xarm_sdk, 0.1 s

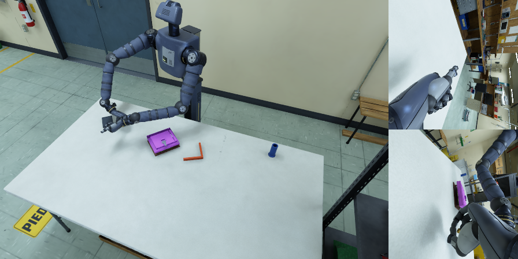R 559 -37 801, 33 50 -80, -65 74 20, 0, tips 18 39 106, 19 51 107, 7 45 63, -10 43 56, -22 42 51. L 701 -27 948, 45 -87 19, -71 -21 67, 0, tips 65 -95 80, 22 -32 65, 5 -29 62, -11 -28 61, -28 -38 71. Base. Camera 1104 1195 2042, -51 -49 -71, -69 72 0
right.set_servo_cartesian([559.0, -37.2, 801.1, 166.2, 34.3, -146.6])
right.set_gripper_position(0)
right.move_thumb(18.3, 38.9, 106.1)
right.move_index(19.4, 51.3, 106.8)
right.move_middle(6.6, 44.7, 62.9)
right.move_ring(-10.2, 43.3, 55.9)
right.move_little(-21.8, 41.9, 51.1)
left.set_servo_cartesian([700.6, -26.6, 948.2, 74.4, -45.5, 38.3])
left.set_gripper_position(0)
left.move_thumb(65.0, -95.5, 79.6)
left.move_index(22.1, -32.3, 65.3)
left.move_middle(5.1, -29.0, 61.9)
left.move_ring(-11.1, -28.3, 61.4)
left.move_little(-27.8, -37.6, 70.7)
base.move(0.0, 0.0, 0.0)

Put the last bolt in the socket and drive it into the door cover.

right.set_servo_cartesian([558.7, -37.0, 801.2, 166.2, 34.3, -146.6])
right.move_thumb(18.3, 43.0, 104.0)
right.move_index(19.7, 47.9, 105.2)
right.move_middle(6.6, 44.4, 63.5)
right.move_ring(-10.5, 43.0, 56.0)
right.move_little(-21.2, 41.3, 51.4)
left.set_servo_cartesian([700.6, -26.6, 948.6, 74.8, -45.4, 38.0])
left.move_thumb(63.4, -96.4, 79.7)
left.move_index(21.8, -35.0, 62.1)
left.move_middle(5.6, -32.9, 58.0)
left.move_ring(-11.4, -30.0, 58.0)
left.move_little(-27.8, -37.6, 68.1)
